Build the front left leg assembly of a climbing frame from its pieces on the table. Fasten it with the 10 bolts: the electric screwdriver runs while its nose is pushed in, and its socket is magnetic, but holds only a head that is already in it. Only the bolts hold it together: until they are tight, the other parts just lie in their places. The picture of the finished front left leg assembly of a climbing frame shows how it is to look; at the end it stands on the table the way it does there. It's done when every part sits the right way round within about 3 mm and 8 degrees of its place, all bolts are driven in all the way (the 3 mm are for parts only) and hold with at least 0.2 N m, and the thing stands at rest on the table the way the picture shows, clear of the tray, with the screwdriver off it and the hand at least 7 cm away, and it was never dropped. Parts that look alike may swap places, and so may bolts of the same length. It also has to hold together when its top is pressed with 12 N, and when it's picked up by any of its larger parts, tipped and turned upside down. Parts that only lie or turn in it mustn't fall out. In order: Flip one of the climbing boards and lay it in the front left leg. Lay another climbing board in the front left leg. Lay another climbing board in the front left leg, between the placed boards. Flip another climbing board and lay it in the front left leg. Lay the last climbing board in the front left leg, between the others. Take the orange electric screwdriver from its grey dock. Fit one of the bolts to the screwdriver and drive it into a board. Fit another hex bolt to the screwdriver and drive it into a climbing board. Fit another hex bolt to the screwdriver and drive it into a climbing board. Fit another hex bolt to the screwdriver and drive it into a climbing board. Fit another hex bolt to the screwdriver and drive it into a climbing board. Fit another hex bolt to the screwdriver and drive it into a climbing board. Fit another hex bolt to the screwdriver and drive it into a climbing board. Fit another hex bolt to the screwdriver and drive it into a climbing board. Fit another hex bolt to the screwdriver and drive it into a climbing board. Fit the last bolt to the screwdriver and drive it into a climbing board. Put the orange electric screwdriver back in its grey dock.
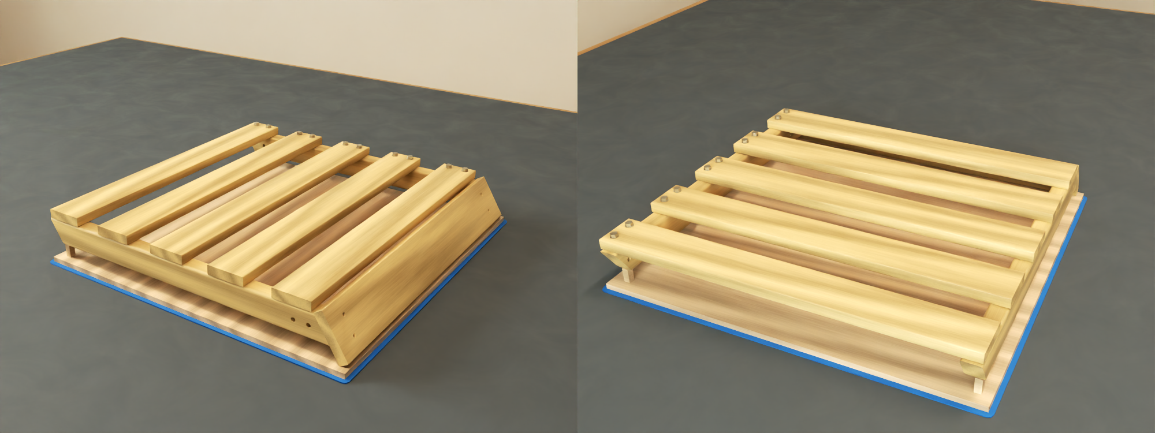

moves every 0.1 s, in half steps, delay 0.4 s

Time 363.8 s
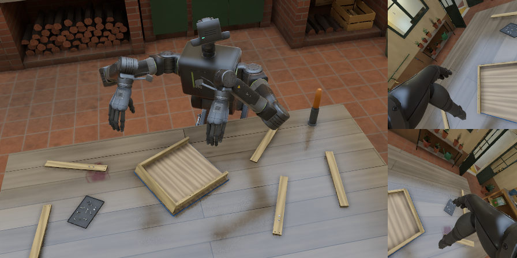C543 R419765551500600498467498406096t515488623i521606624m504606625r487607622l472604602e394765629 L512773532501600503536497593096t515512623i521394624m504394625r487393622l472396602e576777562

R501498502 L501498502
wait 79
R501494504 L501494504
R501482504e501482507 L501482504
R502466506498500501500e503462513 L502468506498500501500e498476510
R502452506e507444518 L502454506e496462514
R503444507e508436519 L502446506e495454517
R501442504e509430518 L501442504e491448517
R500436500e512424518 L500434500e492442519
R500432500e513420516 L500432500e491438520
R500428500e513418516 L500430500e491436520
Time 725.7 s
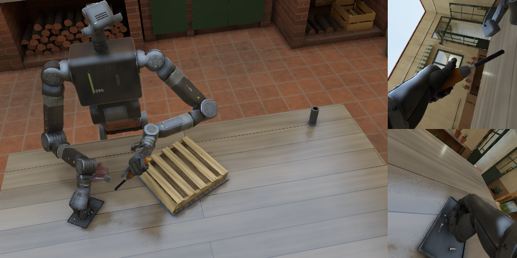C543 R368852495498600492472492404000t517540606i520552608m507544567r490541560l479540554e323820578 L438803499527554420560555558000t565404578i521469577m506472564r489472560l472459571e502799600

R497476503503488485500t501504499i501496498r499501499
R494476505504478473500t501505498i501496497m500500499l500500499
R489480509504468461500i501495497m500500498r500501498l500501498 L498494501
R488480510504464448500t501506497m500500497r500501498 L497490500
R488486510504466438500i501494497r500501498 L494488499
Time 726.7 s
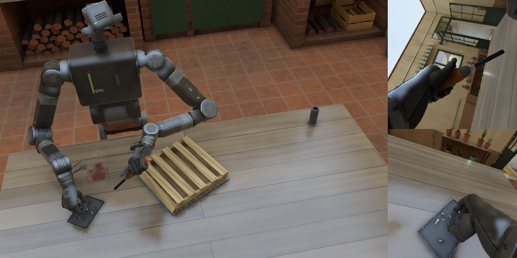C543 R367846497541591503501502400000t518540606i519552608m507544564r490543557l478541552e306816583 L438801499527554420560555558000t565404578i521469577m506472564r489472560l472459571e502799599

R496502501499496467500 L408532484
R500500500500498484500 L416542488e424534476
R501498502501500494500i501495496 L430552492
L445554495
L462542497
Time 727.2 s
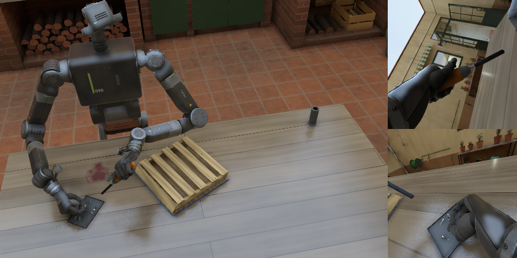C543 R367847499579561510514499401000t518540606i519552608m507545563r490543556l478541551e297813590 L422806496527554420560555558000t565404578i521469577m506472564r489472560l472459571e491806593

L474526500
L487510500
hold
hold
hold
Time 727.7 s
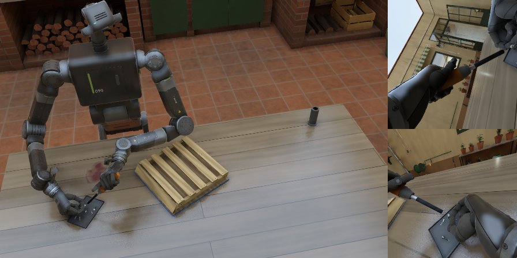C543 R366847499581557511514498401000t518540606i519552608m507545563r490543556l478541551e297813590 L406818494527554420560555558000t565404578i521469577m506472564r489472560l472459571e474813591

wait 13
Rt500505498
hold
hold
Ri501494496
hold
hold
hold
hold
hold
hold
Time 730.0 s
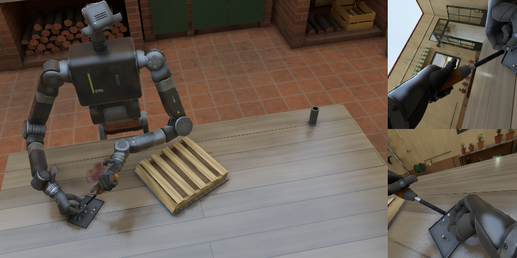C543 R366847499581557511514498401000t517540606i519552608m507545563r490543556l478541551e297813590 L405820494527554420560555558000t565404578i521469577m506472564r489472560l472459571e472814591

L501500502
L497502503
L497504503
L497502503
L500500500
L500498500
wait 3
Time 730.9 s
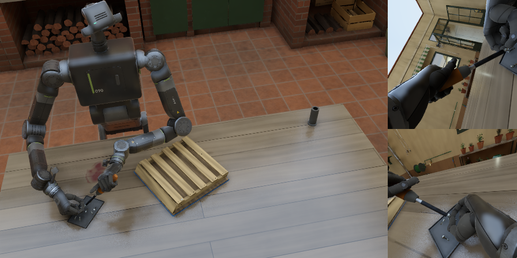C543 R366847499581557511514498401000t517540606i519552608m507545563r490543556l478541551e297813590 L404821494527554420560555558000t565404578i521469577m506472564r489472560l472459571e472814591

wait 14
L501498502
L498500501
L497500503
L497500505
hold
L501500502
L504500499
L503500497
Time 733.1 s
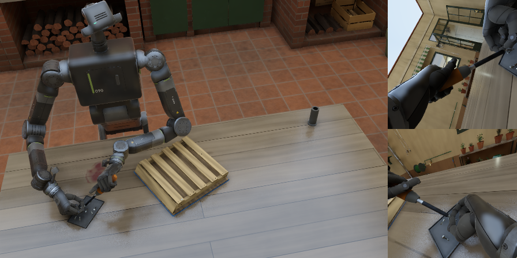C543 R366847499581557511514498401000t517540606i519552608m507545563r490543556l478541551e297813590 L404821494527554420560555558000t565404578i521469577m506472564r489472560l472459571e471815591

L503498497
L499494498
L497494500
L497496503
L499498506
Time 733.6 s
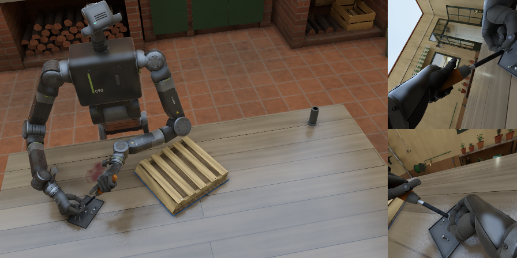C543 R366847499581557511514498401000t517540606i519552608m507545563r490543556l478541551e297813590 L404822494527554420560555558000t565404578i521469577m506472564r489472560l472459571e471815591

L502500506
L505502503
L506500501
L503498497
L500496497
